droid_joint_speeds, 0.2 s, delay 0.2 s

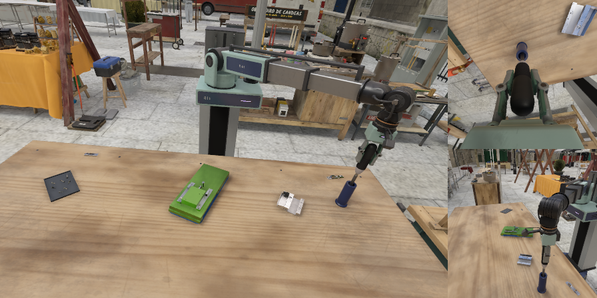R joints -43 95 163 163 0 -95 59, 618 534 234, -1 -1 -100, -27 -96 1, 32. Torso joints 670. Base. Camera 1270 -1 686, -82 3 -57, -1 100 8

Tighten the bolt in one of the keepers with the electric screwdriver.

[0.25, 0.09, -0.047, -0.047, 0.00, -0.09, -0.25, 0.77, 0.000, 0.000, 0.000, 0.00]
